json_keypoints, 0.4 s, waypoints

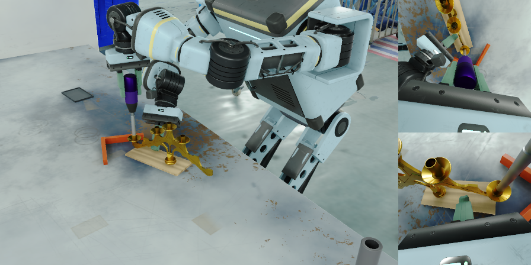R 503 12 785, 53 47 -70, 66 -75 -1, 0. L 548 -37 955, 0 1 -100, 99 -17 0, 36. Base. Camera 1000 1012 1442, -48 -73 -48, -84 54 1
{"right": {"points": [439.2, -44.0, 869.1, 496.6, 19.9, 784.7, 509.7, 4.8, 784.6]}, "left": {"points": [547.7, -38.9, 1074.9, 575.4, -42.0, 954.9, 520.5, -32.6, 954.9]}, "base": [0.0, 0.0, 0.000]}

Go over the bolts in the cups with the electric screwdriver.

{"right": {"points": [439.4, -44.0, 869.1, 496.6, 20.0, 784.6, 509.8, 4.8, 784.5]}, "left": {"points": [548.0, -38.8, 1074.2, 557.8, -38.9, 954.2, 537.8, -35.5, 954.2]}, "base": [-0.2, 0.0, 0.000]}
